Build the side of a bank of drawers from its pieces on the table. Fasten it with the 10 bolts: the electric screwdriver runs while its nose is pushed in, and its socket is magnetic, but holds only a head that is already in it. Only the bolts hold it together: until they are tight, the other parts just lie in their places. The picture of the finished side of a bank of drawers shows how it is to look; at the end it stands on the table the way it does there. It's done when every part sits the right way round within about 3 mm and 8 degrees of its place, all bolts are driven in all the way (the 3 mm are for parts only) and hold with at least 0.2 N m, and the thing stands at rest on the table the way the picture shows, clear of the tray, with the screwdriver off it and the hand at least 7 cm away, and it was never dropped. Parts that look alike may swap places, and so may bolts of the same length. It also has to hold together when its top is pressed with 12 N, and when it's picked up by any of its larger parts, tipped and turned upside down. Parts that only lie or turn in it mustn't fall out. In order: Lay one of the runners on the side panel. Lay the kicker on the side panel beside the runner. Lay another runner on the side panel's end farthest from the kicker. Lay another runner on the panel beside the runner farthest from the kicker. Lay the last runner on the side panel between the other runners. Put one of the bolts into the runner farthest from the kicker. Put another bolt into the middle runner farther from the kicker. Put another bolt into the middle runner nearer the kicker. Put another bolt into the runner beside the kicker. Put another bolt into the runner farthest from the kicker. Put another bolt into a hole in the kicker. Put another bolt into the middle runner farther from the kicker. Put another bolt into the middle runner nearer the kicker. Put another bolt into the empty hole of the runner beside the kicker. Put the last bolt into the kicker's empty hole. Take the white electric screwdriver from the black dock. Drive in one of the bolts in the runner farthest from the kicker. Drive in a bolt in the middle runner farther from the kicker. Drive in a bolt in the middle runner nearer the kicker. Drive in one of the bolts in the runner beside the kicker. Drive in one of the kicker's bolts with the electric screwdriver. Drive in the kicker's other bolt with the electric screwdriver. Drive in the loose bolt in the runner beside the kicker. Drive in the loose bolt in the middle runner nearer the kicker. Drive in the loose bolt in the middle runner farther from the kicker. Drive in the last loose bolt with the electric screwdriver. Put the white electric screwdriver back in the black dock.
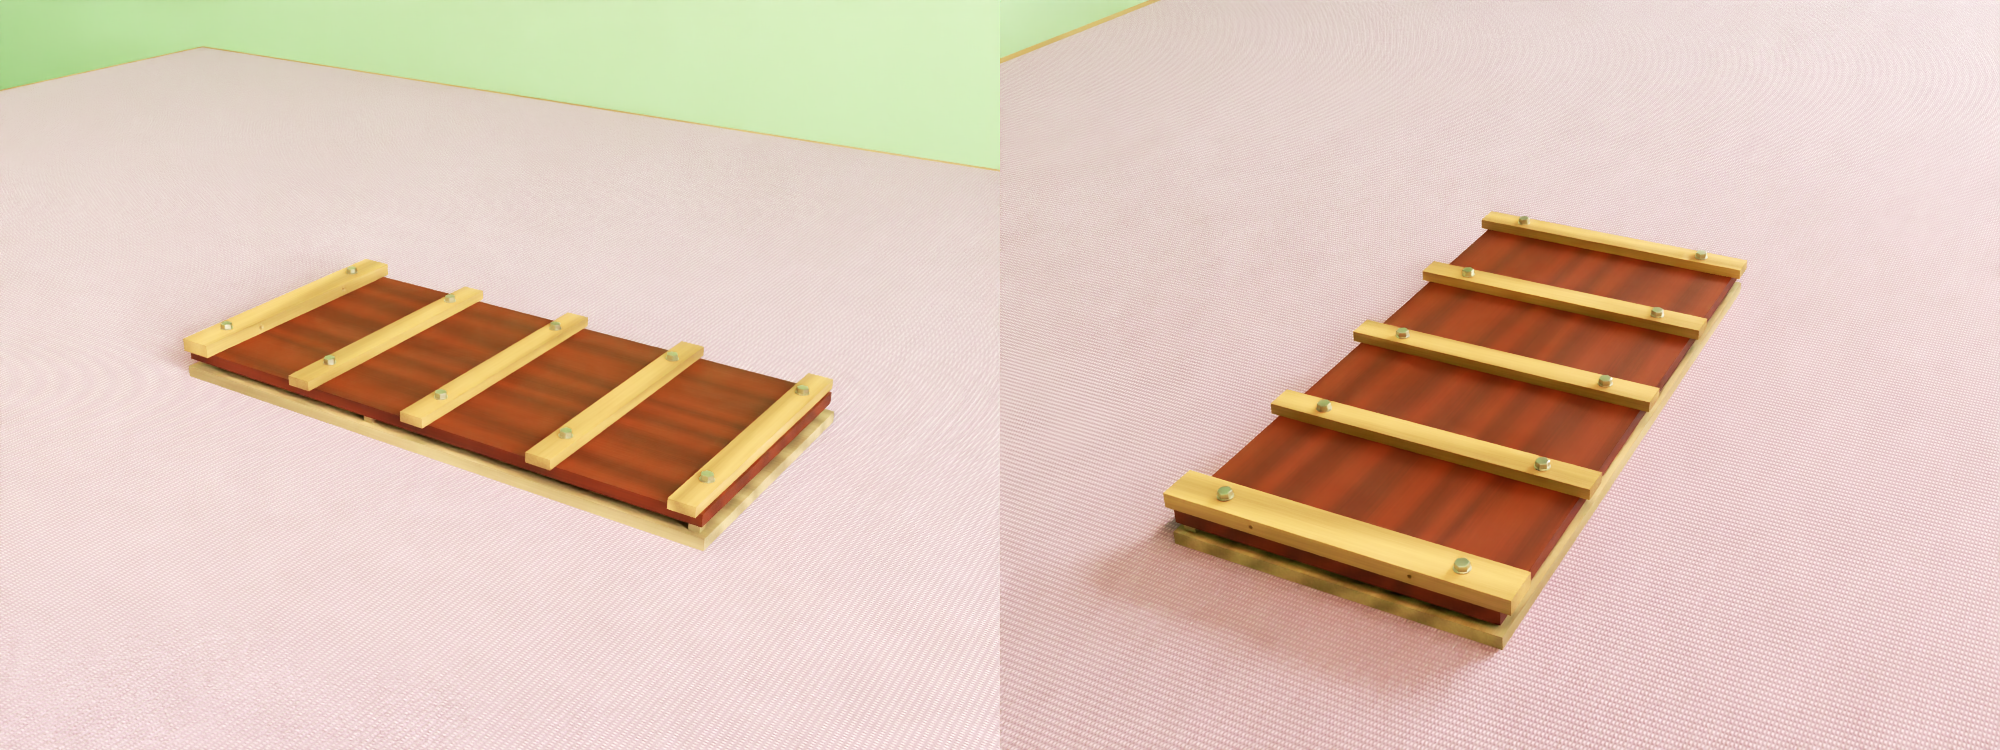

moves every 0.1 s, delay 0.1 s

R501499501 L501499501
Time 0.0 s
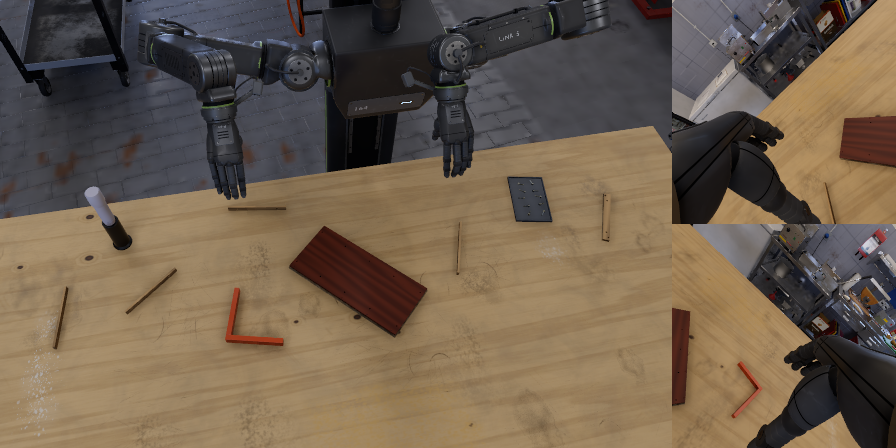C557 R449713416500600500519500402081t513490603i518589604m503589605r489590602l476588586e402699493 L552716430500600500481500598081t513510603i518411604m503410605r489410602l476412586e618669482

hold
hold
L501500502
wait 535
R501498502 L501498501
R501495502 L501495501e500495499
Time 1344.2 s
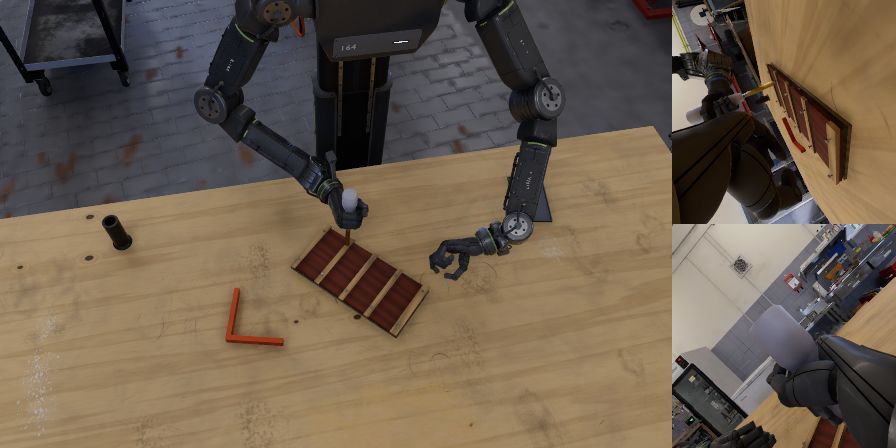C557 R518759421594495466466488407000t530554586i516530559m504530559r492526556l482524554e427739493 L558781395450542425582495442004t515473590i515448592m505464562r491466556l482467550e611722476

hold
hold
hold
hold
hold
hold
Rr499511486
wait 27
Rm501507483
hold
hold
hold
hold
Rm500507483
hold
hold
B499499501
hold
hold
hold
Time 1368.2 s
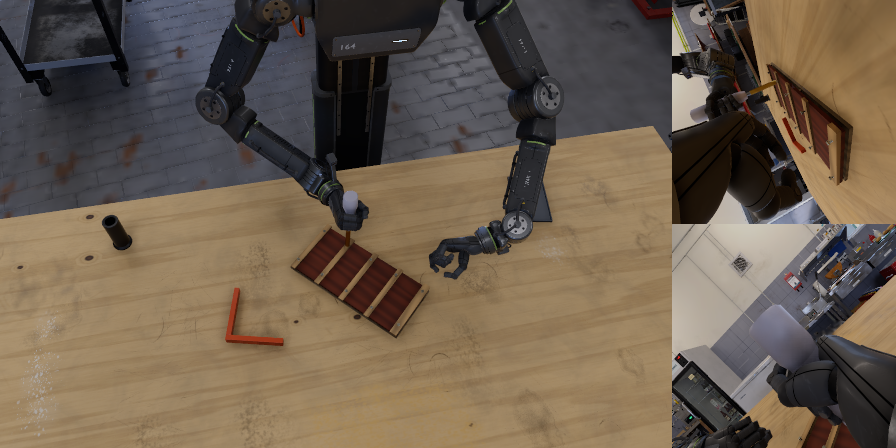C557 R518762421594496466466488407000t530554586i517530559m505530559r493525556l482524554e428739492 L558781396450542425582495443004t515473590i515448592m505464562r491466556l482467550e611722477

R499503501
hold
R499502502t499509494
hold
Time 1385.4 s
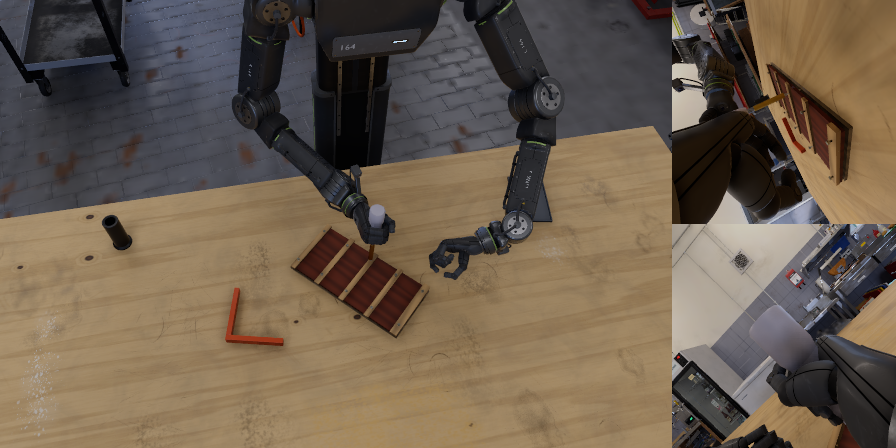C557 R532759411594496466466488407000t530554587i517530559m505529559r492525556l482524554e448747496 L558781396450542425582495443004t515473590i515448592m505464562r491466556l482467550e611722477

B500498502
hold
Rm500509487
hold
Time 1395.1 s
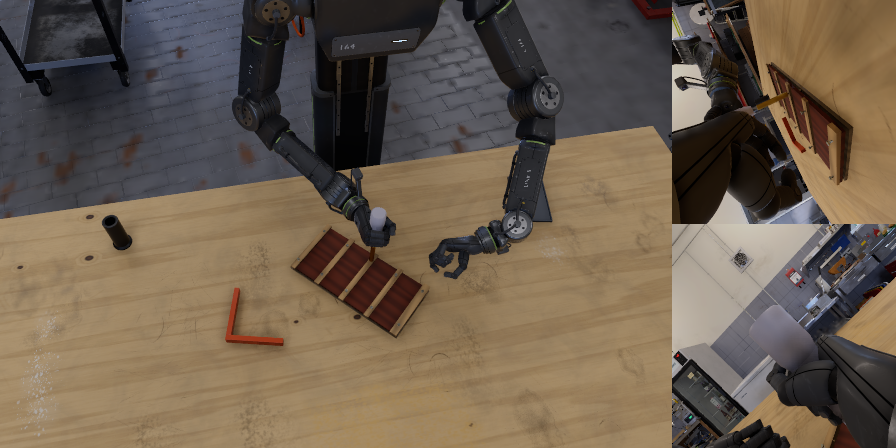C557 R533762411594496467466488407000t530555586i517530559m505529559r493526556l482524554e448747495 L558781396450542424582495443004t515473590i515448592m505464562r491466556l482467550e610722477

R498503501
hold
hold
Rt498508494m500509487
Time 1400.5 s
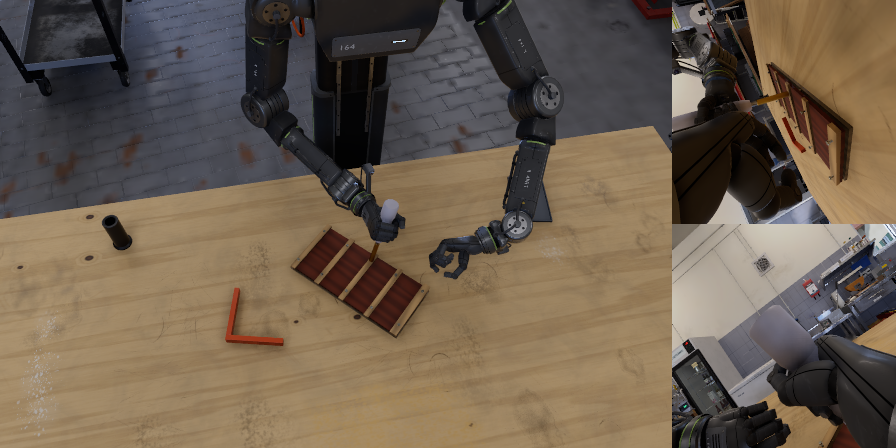C557 R539764416594507466470469410000t530555586i516530559m505529559r493525556l482524554e453749499 L558781396450542424582495443004t515473590i515448592m505464562r491466556l482467550e610723477

R513508514489500513500
R511504512491500510500
R508498508
R506492504
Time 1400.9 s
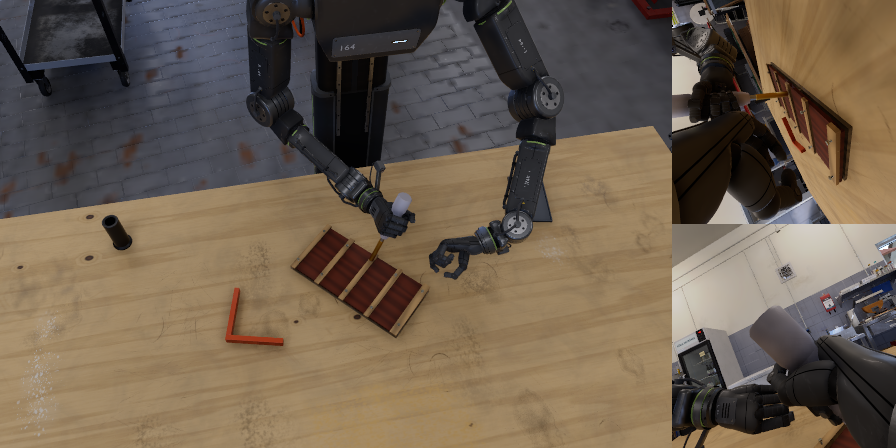C557 R544767420592516465476453415000t530555586i516530559m504529559r492525556l482524554e456749500 L558781396450542424582495443004t515473590i515448592m505464562r491466556l482467550e611723477

R505486497502500498500i502508487
R505482489505500494500
R503481480509500490500
R501481472512500487500
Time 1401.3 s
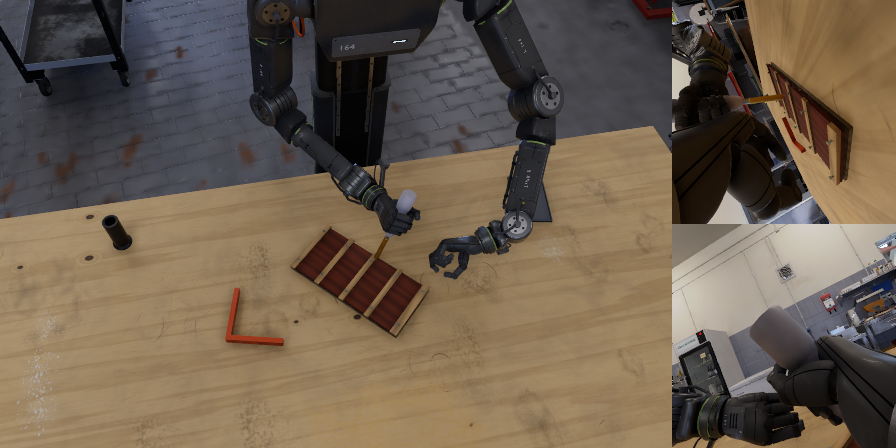C557 R546762418593514465474457414000t530555586i517530559m504529559r492525556l482524554e458749501 L558781396450542424582495443004t515473590i515448592m505464562r491466556l482467550e611723477

R499482467513500485500
R499483466513500484500
R499488469511500486500
R500494475510500489500
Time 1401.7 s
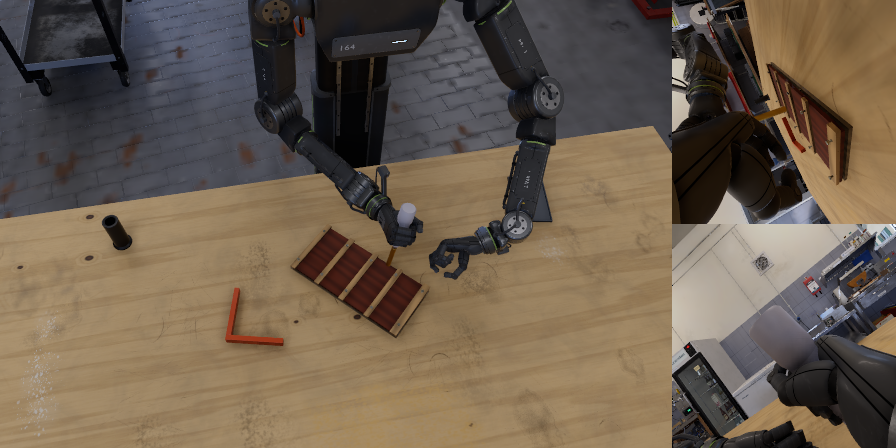C557 R547756407594501467468477408000t530555586i517530559m504529559r492525556l482524554e462749495 L558781396450542424582495443004t515473590i515448592m505464562r491466556l482467550e611723477

R500500483507500493500
R500505491504501496500
R499506496
R499506499501500500500
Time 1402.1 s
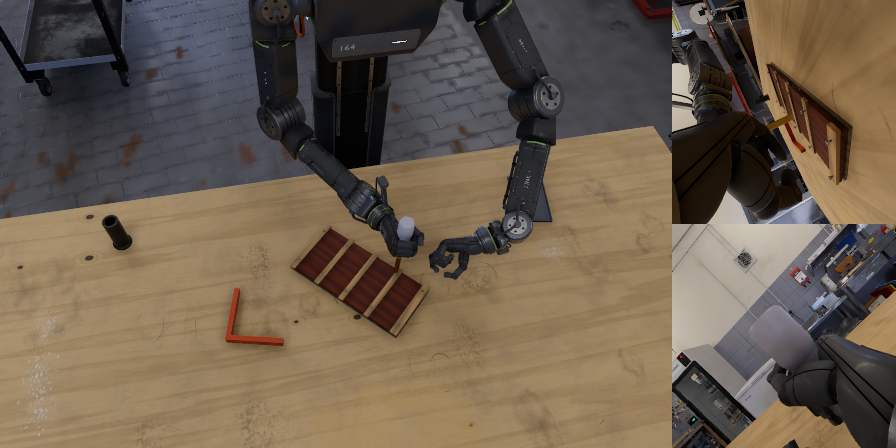C557 R547756400594495467466487407000t530555586i517530559m504529559r492525556l482524554e464749489 L558781396450542424582495443004t515473590i515448592m505464562r491466556l482467550e611723477

R499503500
hold
hold
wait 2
Rm501509487
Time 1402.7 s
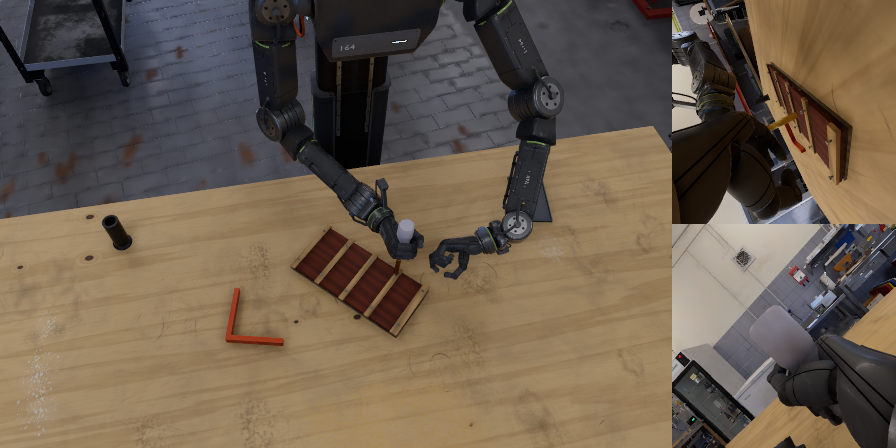C557 R547757400594495467467488407000t530555586i517530559m505529559r492525556l482525554e464749488 L558781396450542424582495443004t515473590i515448592m505464562r491466556l482467550e611723477

hold
hold
Rm500509487
Ri501508487
hold
hold
hold
hold
Rm499509487l499509486
hold
hold
hold
hold
hold
Rl500508485
Rm500509487
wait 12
Rm501509487
Rl500508484
hold
hold
hold
hold
Rm500509487
hold
hold
Rm499509487
hold
hold
hold
hold
hold
hold
hold
hold
hold
hold
Rm500509488
hold
Rl501509484
hold
hold
hold
hold
Rl500509485
hold
hold
hold
Ri502508487l499508485
Rm501509487
hold
hold
Rm500509487
hold
hold
hold
hold
hold
Rm499509487
hold
hold
R499500501
R500501501
R500502501l500509485
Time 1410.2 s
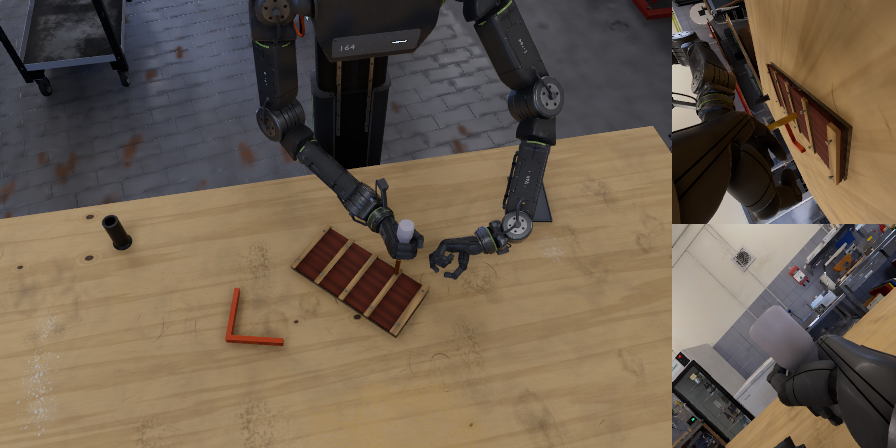C557 R547757400594495467467488407000t530555586i517530559m504529559r492525556l482524554e464749488 L558781396450542424582495443004t515473590i515448592m505464562r491466556l482467550e611723477

R500502501i501508487m500509487
R500503501
R499503501
hold
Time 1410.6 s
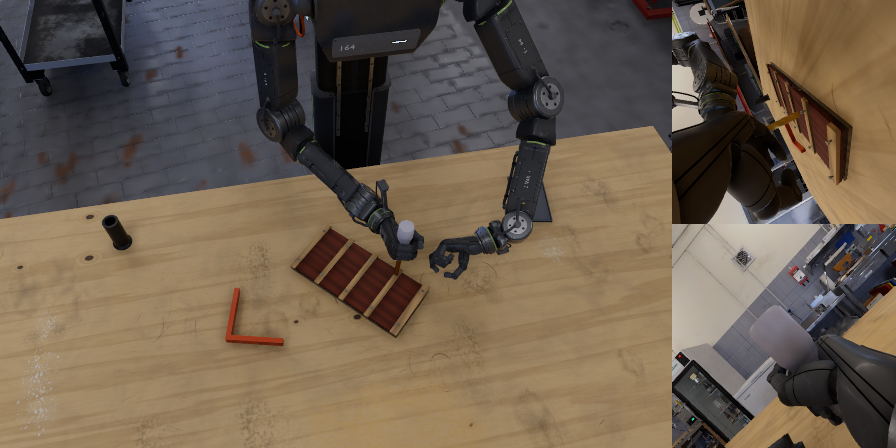C557 R547759400594495467467488407000t530555586i517530559m504529559r492525556l482525554e464749487 L558781396450542424582495443004t515473590i515448592m505464562r491466556l482467550e611723477

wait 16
Rm501509487
hold
hold
Rm500509487
hold
hold
hold
hold
hold
hold
Rm499509487
hold
hold
hold
hold
hold
Rm500509487
Rt498508495
hold
hold
hold
hold
hold
hold
hold
hold
hold
hold
hold
Rr499511488
Rm501509487
hold
R499500501
R499502501r499511487
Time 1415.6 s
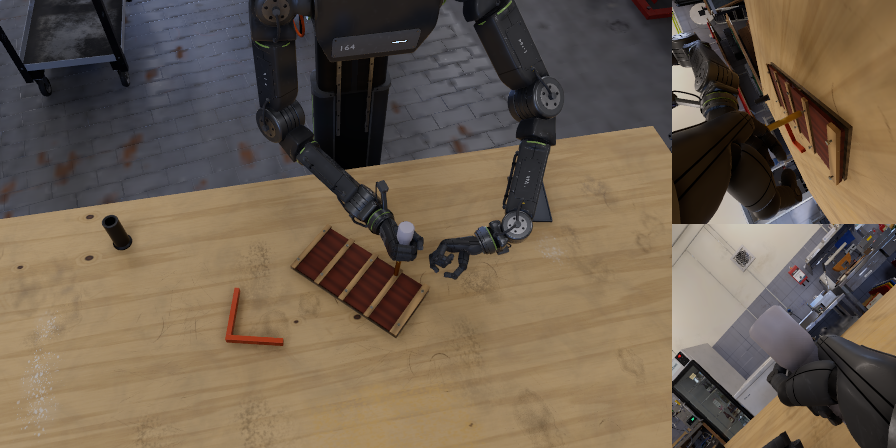C557 R547759400594495467467488407000t530555586i517530559m505529559r493526556l482525554e464749487 L558781396450542424582495443004t515473590i515448592m505464562r491466556l482467550e611723477

R499502501
R499503501m500509487
hold
R499503501
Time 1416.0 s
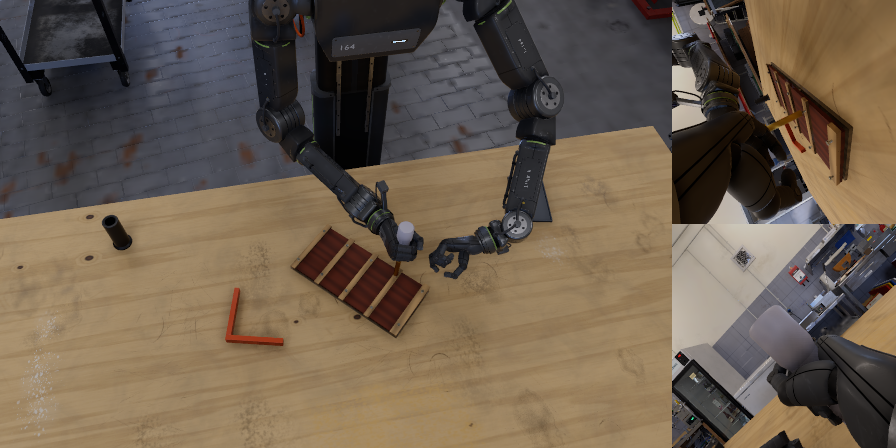C557 R547760400594495467467488407000t530555586i517530559m505529559r493526556l482525554e464748487 L558781396450542424582495443004t515473590i515448592m505464562r491466556l482467550e611723477

Rm499509487
R499503501
hold
R499503500
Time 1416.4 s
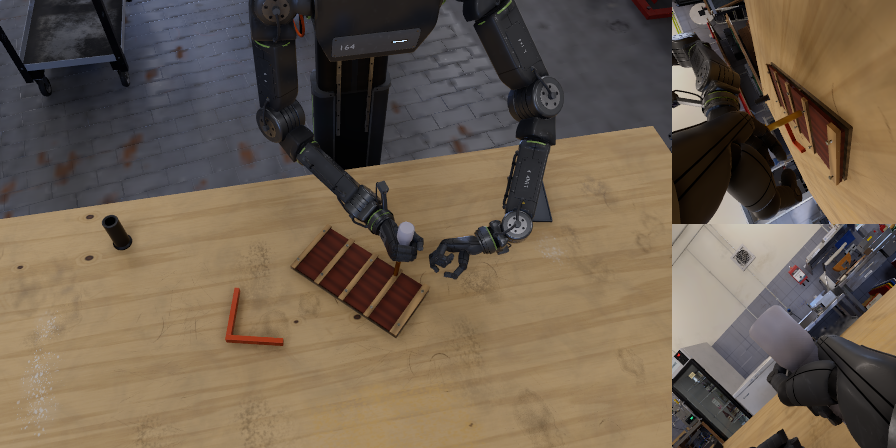C557 R547760400594496467467487407000t530555586i517530559m504529559r493526556l482525554e464748486 L558781396450542424582495443004t515473590i515448592m505464562r491466556l482467550e610723477

R499502500
hold
hold
R498502501
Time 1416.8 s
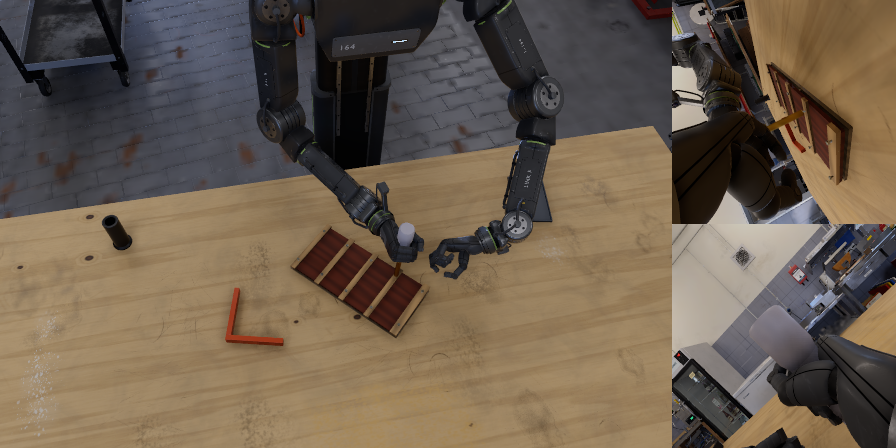C557 R548761400594496467467488406000t530555586i517530559m504529559r493526556l482525554e464748486 L558781396450542424582495443004t515473590i515448592m505464562r491466556l482467550e610723477

R498503501l499508485
hold
Rt499507495m500509486
Rr498511486
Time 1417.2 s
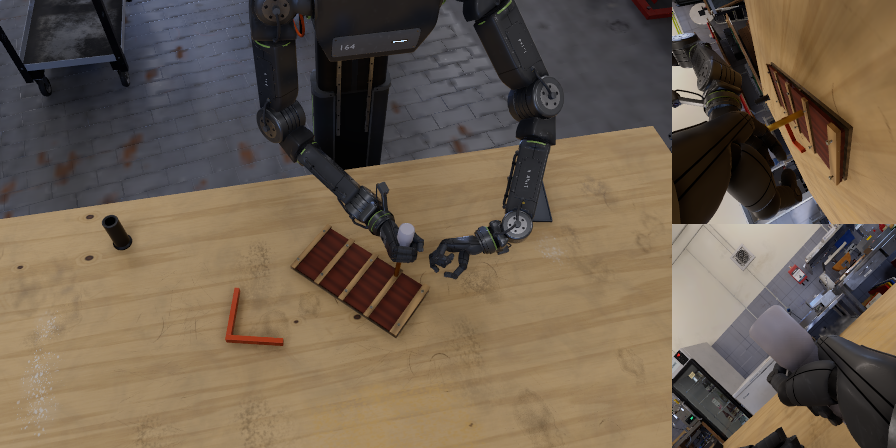C557 R548761400594495467467488407000t530555586i517530559m504529559r493526556l482524554e464748486 L558781396450542424582495443004t515473590i515448592m505464562r491466556l482467550e610723477

hold
hold
R498503501
Rl500509484
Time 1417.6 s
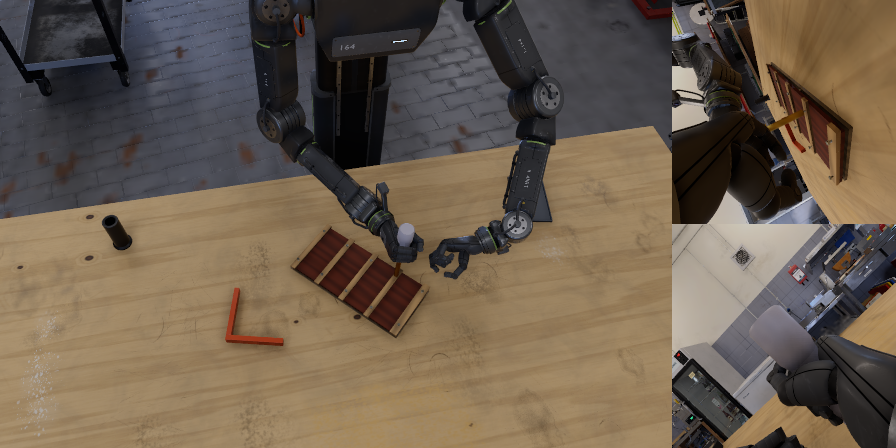C557 R548761400594496467467488406000t530555585i517530559m505529559r492525556l482524554e464748486 L558781396450542424582495443004t515473590i515448592m505464562r491466556l482467550e610723477

Rm500509487
hold
Rt498507496
hold
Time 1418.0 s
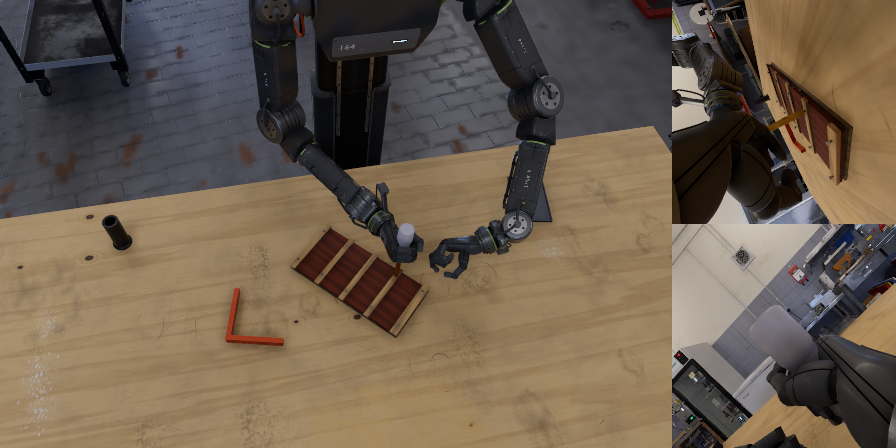C557 R548761400594495467467488407000t530555585i517530559m505529559r492525556l482524554e464748486 L558781396450542424582495443004t515473590i515448592m505464562r491466556l482467550e610723477

R498503501
hold
Rr499511487
hold
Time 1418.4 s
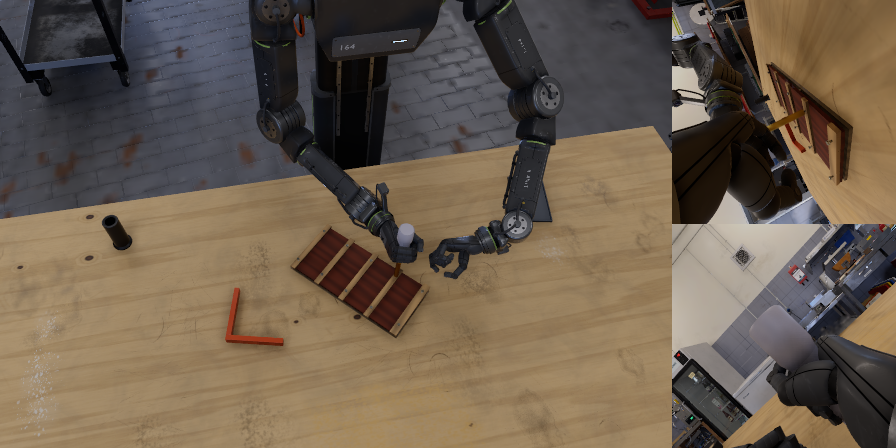C557 R548761400594495467467488407000t530555586i517530559m505529559r492525556l482524554e464748486 L558781396450542424582495443004t515473590i515448592m505464562r491466556l482467550e610723477

hold
hold
R498503501
hold
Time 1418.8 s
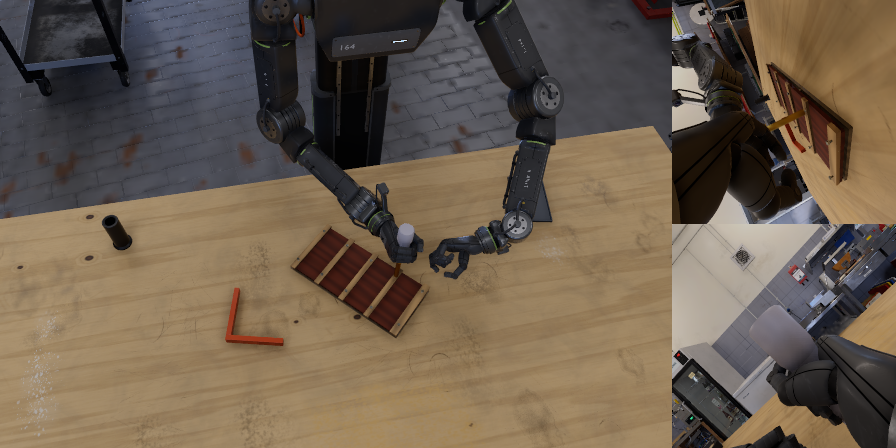C557 R548762400594495467467488407000t530555586i517530559m505529559r493526556l482524554e464748486 L558781396450542424582495443004t515473590i515448592m505464562r491466556l482467550e610723477

hold
R498503501
hold
hold
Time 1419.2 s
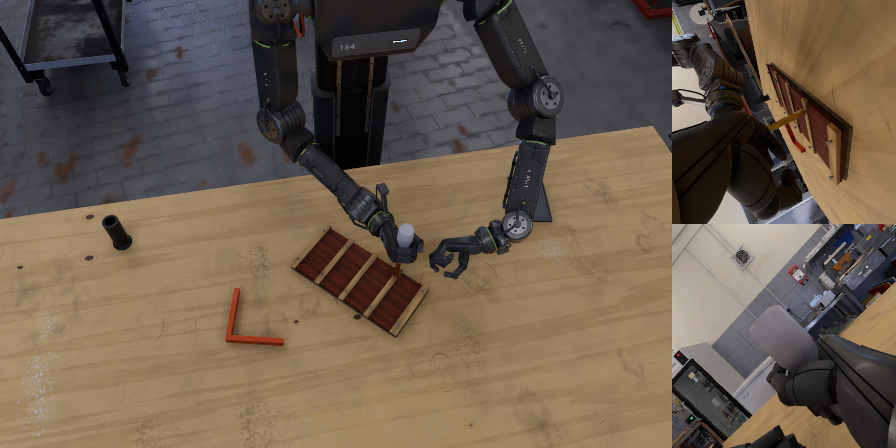C557 R547762400594495467467488407000t530555586i517530559m505529559r493526556l482524554e464748485 L558781396450542424582495443004t515473590i515448592m505464562r491466556l482467550e610723477

R498503501
hold
hold
R498503501
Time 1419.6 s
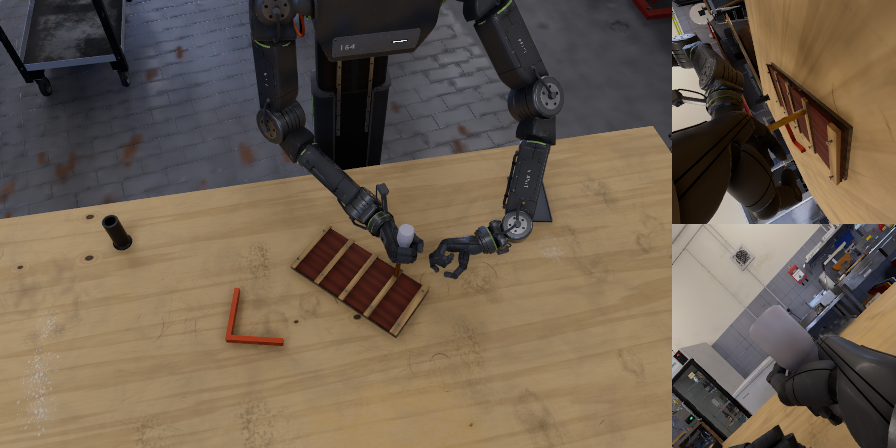C557 R547762400594495467467488407000t530555586i517530559m505529559r493526556l482524554e464748485 L558781396450542424582495443004t515473590i515448592m505464562r491466556l482467550e610723477

hold
hold
R498503501
hold
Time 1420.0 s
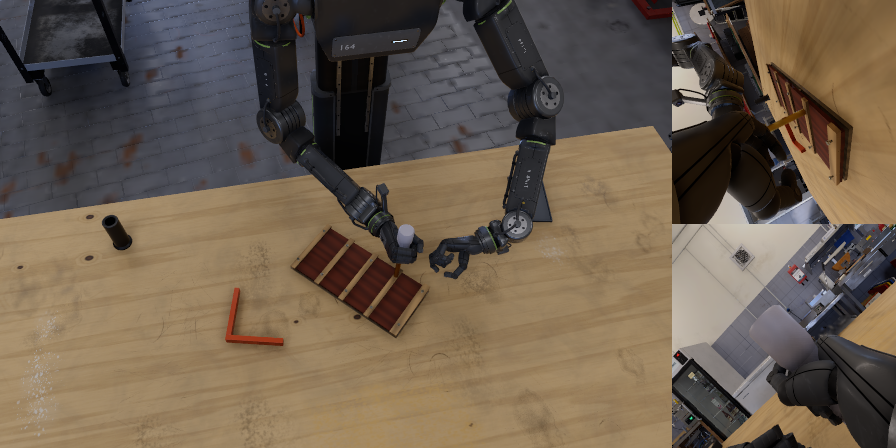C557 R548762400594495467467488407000t530555586i517530559m505529559r493526556l482524554e464748485 L558781396450542424582495443004t515473590i515448592m505464562r491466556l482467550e610723477

Rt498508495m499509488
R498503501
hold
hold
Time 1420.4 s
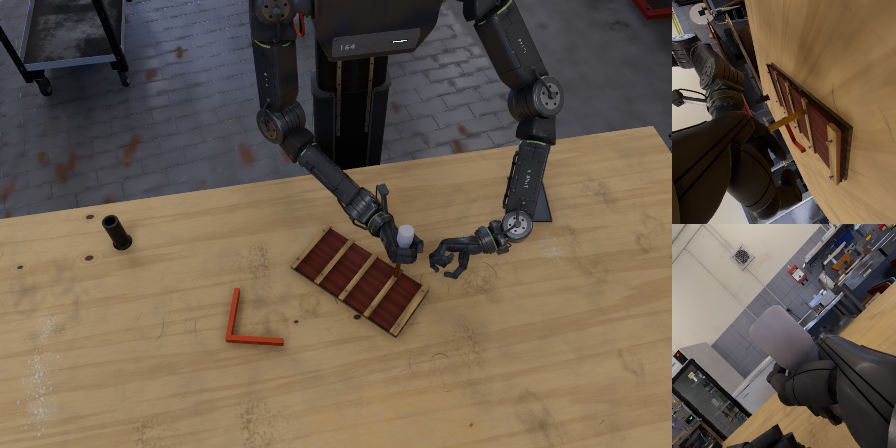C557 R548762400594495467467488407000t530555586i517530559m504529559r493526556l482524554e464748485 L558781396450542424582495443004t515473590i515448592m505464562r491466556l482467550e610723477

R498503501
hold
hold
R498503501l499509485
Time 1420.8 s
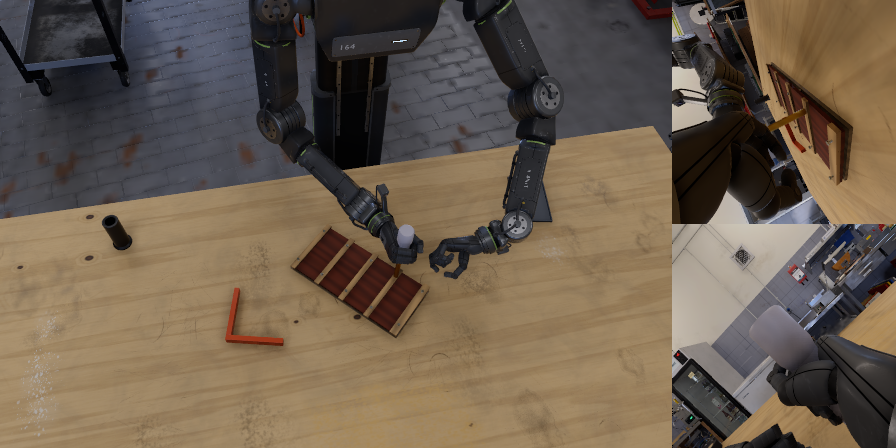C557 R548762400594495467467488406000t530555586i517530559m504529559r493525555l482524553e464748485 L558781396450542424582495443004t515473590i515448592m505464562r491466556l482467550e610723477

hold
hold
hold
Rt498507495m500509487e505500503
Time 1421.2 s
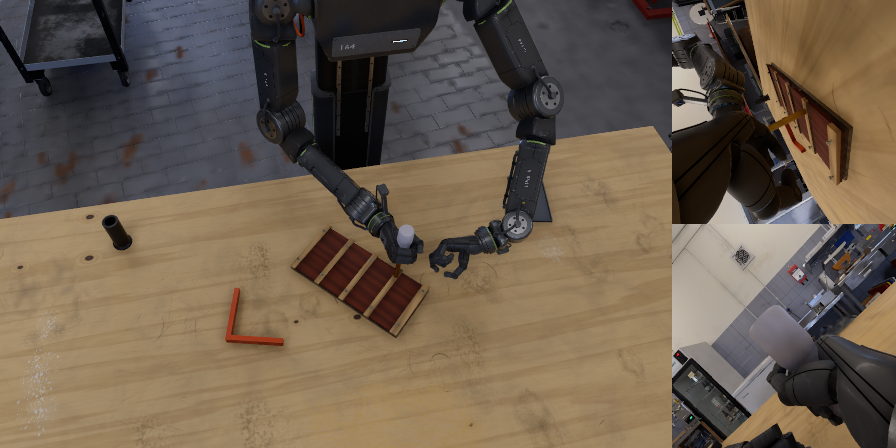C557 R548763400594496467467488407000t530555586i517530559m504529559r493525556l482524553e464748485 L558781396450542424582495443004t515473590i515448592m505464562r491466556l482467550e610723477

Rl500509485
hold
hold
R498502501
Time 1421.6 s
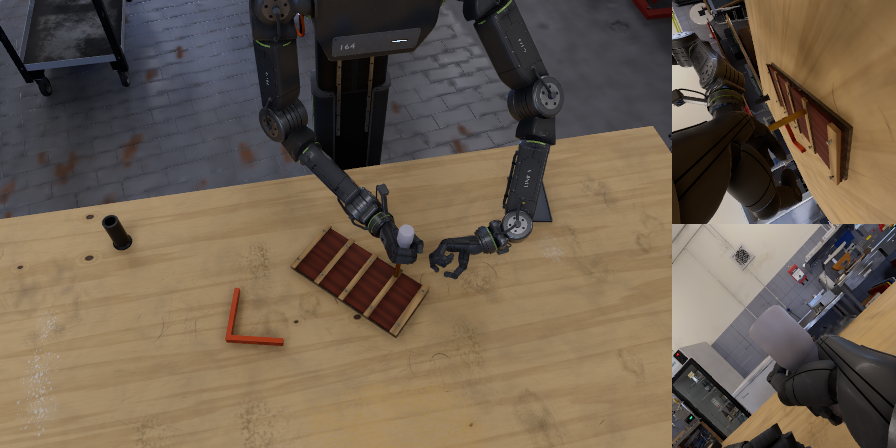C557 R548763400594496467467488407000t530555585i517530559m504529559r493525556l482524554e465748486 L558781396450542424582495443004t515473590i515448592m505464562r491466556l482467550e610722477

R498501500
R497499499501500499500
R496498496504500498500
R494499490508500496500
R493501485512500495500
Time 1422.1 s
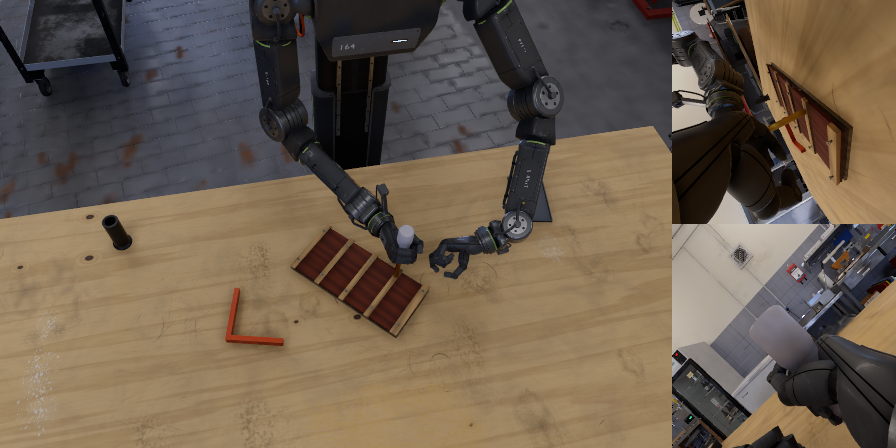C557 R547762399594496467467490406000t530555585i517530559m504529559r493525556l482524554e466748487 L558781396450542424582495443004t515473590i515448592m505464562r491466556l482467550e610722477

R492503480516500494500
R491504477519501493500
R490505476520501493500
R491505477518500493500
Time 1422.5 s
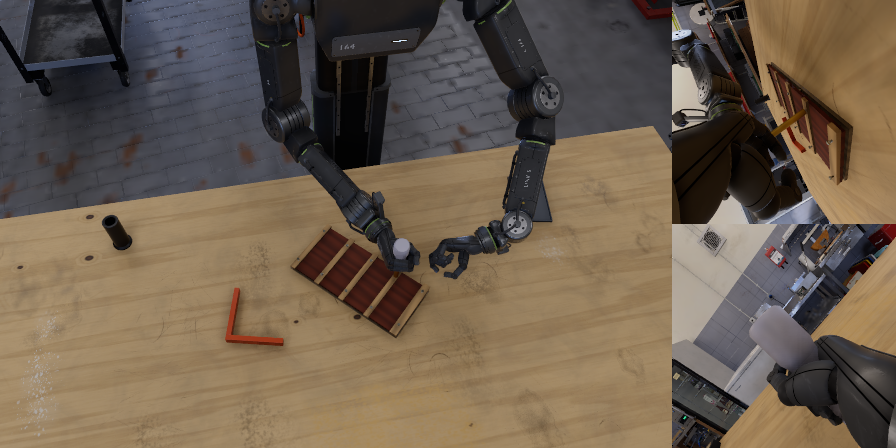C557 R545762393594496466466509406000t530555585i517530559m504529559r493525556l482524554e468748486 L558781396450542424582495443004t515473590i515448592m505464562r491466556l482467550e610722477

R492503482514500495500
R493500486511501496500
R494495490
R496490493t498506496
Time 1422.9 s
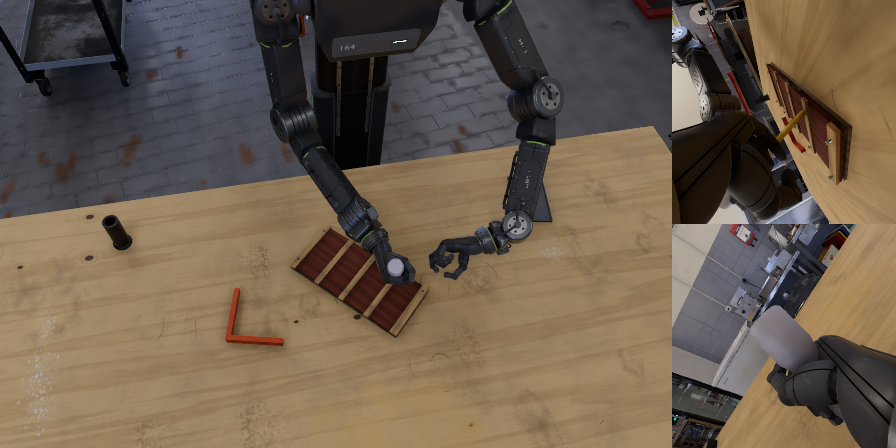C557 R542764385594496465468530410000t530555585i517530559m504529559r492525556l482524554e472748485 L558781396450542424582495443004t515473590i515448592m505464562r491466556l482467550e610722477

R497489495500500500500e502499496
R498490497
R498493498m501509488
hold
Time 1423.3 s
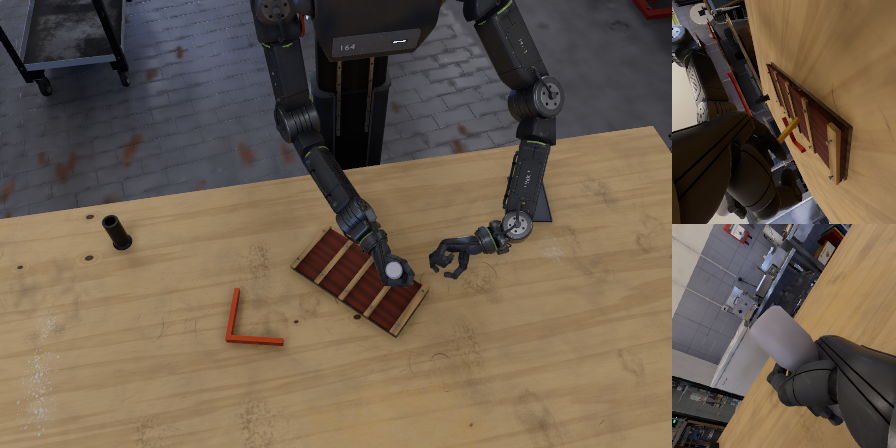C557 R541761383593495465468532411000t530555585i517530559m504529559r492525556l482524554e474747484 L558781396450542424582495443004t515473590i515448592m505464562r491466556l482467550e611722477

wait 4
Rm500509487
Rl499509486
hold
Rm499509488
hold
hold
Rl500508485
hold
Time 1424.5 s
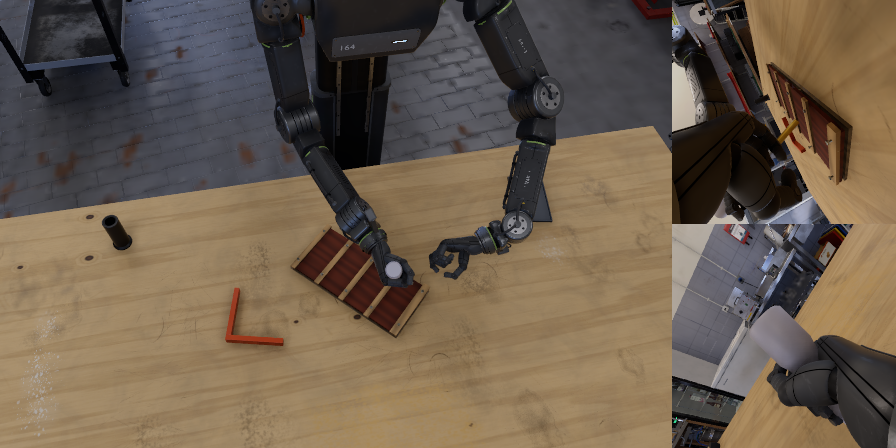C557 R541760382593495465468532411000t530555585i517530559m504529559r492525556l482525554e474747484 L558781396450542424582495443004t515473590i515448592m505464562r491466556l482467550e611722477

hold
hold
Rm500509487
hold
Rt499506496
hold
hold
hold
Ri502508487
hold
hold
hold
Rm501509487
hold
hold
Rl500508484
hold
Rm500509487
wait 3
Rm499509487
Rt498507496
Ri501509487
hold
R501496502497500501500 L502498501503498500500
R503492503494499502500 L505497501505495500500
R508489506489498503500 L509496501509492500500
R512488508486498504500 L512495502512490499500
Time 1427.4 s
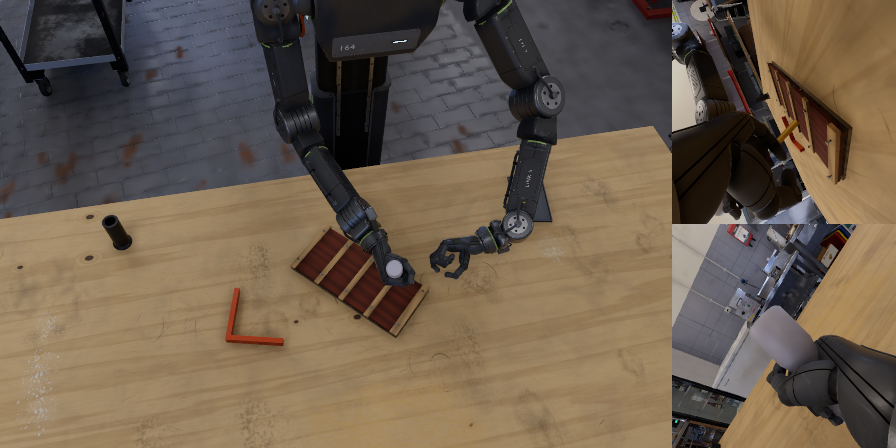C557 R542759383594495465468529410000t530555586i516530559m504529559r492525556l482524554e473747484 L559781396452544425583497445004t515473590i515448592m505464562r491466556l482467550e611722477

R520488509483499505500 L514494502514489499500
R525489509482500505500 L516494502516488499500
R532489511482501506500 L517493501516487500500
R534493512484502506500 L517493501517487500500
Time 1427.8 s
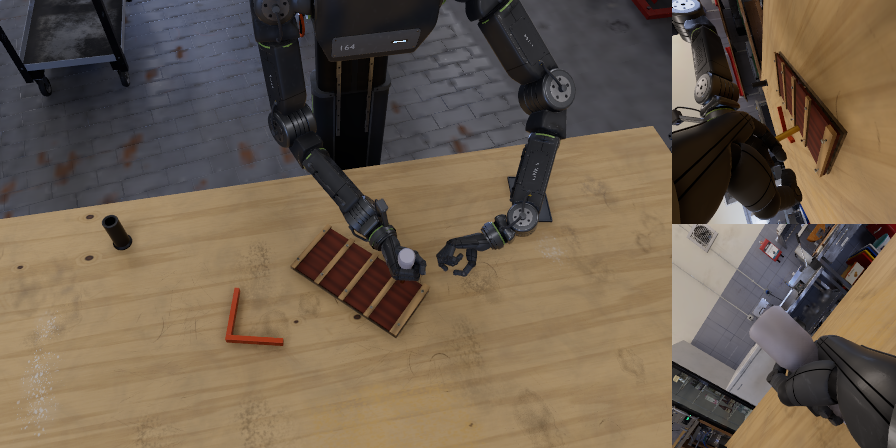C557 R548755385594493467468509406000t530555586i516530559m504529559r492525556l482524554e472747480 L564780396462557427590504457004t515473590i515448592m505464562r491466556l482467550e617718479

R532496511487503506500m500509488e522495493 L516493501516487499500
R525501508491503505500 L516494501516487499500
R515505505495503503500 L515494501516486499500
R507508503498502502500e505497491 L516494501517486499500
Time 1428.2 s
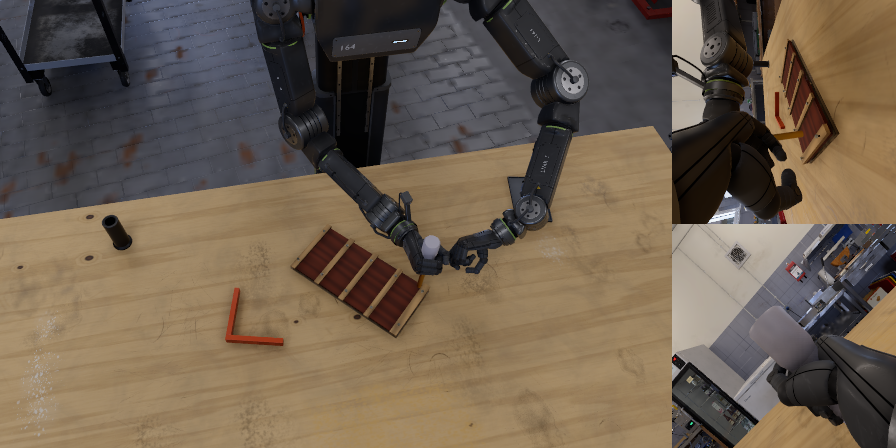C557 R560754389594494465465490407000t530555586i516530559m504529559r492525556l482524554e478745478 L571778396474572435596511474004t515473590i515448592m505464562r491466556l482467550e621712479

R502507502 L516494501517487499500
R500504501500500501500m501509487 L516494500517487500500
R499502501 L516494500516487500500
L516494501516487499500
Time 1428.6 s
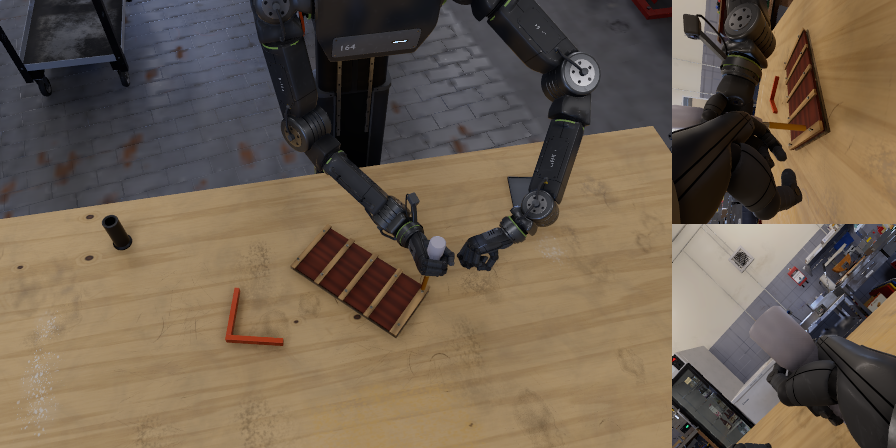C557 R562757389593495464464488408000t530555586i516530559m505529559r492525556l482524554e480744476 L577777397485584448599514493004t515473590i515448592m505464562r491466556l482467550e625706477

L517494501517487499500
Rl500509485 L517494500517487499500
Rl501509485 L516494500517487499500
L516494500517487499500
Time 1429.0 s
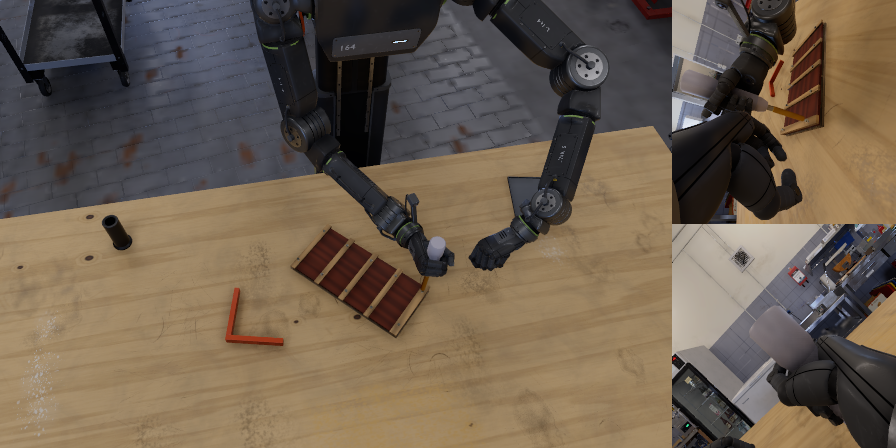C557 R562757389593495464464488408000t530555586i516530559m505529559r492525556l482524554e479744476 L584775397492593465598513512004t515473590i515448592m505464562r491466556l482467550e626700475

Rm500509488 L516494500517487499500
L516494499516486499500
L516495500515487499500
Rm499509488l500509485 L515495500514489499500
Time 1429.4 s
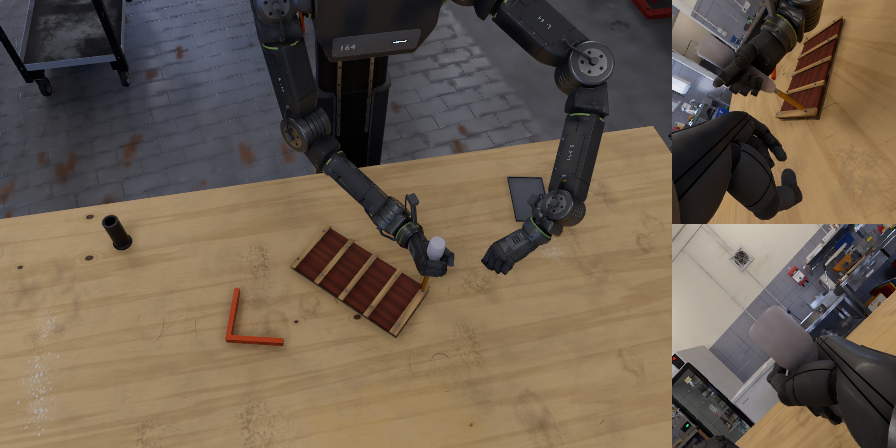C557 R562757389593495464464488408000t530555586i517530559m505529559r492525556l483525554e479744476 L590774397497599484595507530004t515473590i515448592m505464562r491466556l482467550e626695472

L511496500511491499500
L508496500508493499500
Rl499508485 L504497500505496499500
L501498501
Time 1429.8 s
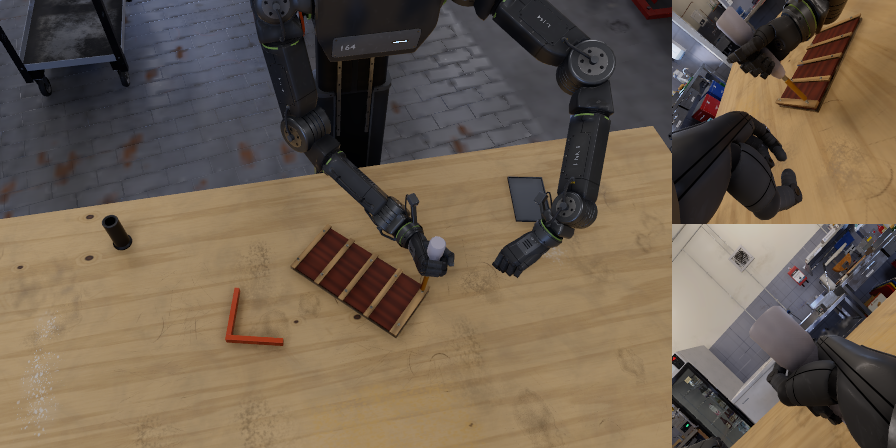C557 R562757389593495464464488408000t530555586i516530559m504529559r492525556l483525554e479744476 L595773397499600498590501543004t515473590i515448592m505464562r491466556l482467550e625693469

hold
hold
hold
hold
hold
Rm500509488
hold
hold
hold
Rm501510488
hold
hold
Rl500509485
hold
hold
Rm500509488
hold
hold
Ri502508487
Rm499509488
hold
hold
hold
hold
hold
hold
Rt498506496
Rm500509487
hold
hold
hold
hold
hold
hold
Rm501509488
hold
hold
hold
hold
hold
Ri501509487m500509488
hold
hold
Rm499509488
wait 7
Rr499511487
Rm500509488
hold
hold
R499499501
R499500501e498498493
R499501501m501509488
